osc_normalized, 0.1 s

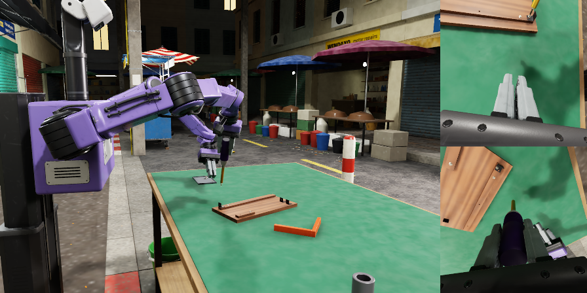R 532 115 1000, -1 40 -92, -92 35 16, 31. L 519 326 858, 1 -69 -72, -97 -17 15, 8. Base. Camera 268 -1093 1203, 20 97 -15, 98 -20 0

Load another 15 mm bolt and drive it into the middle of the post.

[0.032, -0.127, -0.026, -0.122, -0.013, 0.000, 0.54, 0.009, 0.148, -0.014, 0.105, 0.087, 0.153, 0.73, 0.000, 0.000, 0.000]
